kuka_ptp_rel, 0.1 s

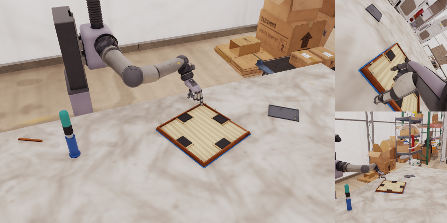R joints 113 86 59 115 -129 -89 98, 428 -412 62, -4 0 -100, 38 -93 -1, 50, tips 12 -3 105, 16 84 106, 5 36 74, -9 33 55. Torso joints 661. Base. Camera -112 -1488 914, 27 74 -61, 94 -35 0

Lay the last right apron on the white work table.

GRIP(59.8)
SET_index({index_x -1.0, index_y 0.4, index_z -0.2})
SET_middle({middle_x 0.0, middle_y 0.1, middle_z -1.2})
